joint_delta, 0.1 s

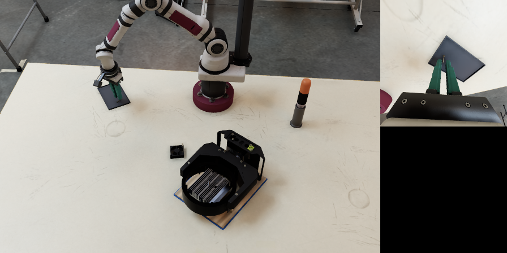R joints 79 43 102 -21 46 125, 52 -390 35, -11 6 -99, -49 -87 0, 10. Camera 1338 30 1267, -68 -6 -73, -9 100 0

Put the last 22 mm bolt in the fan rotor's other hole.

R486518477502506512500
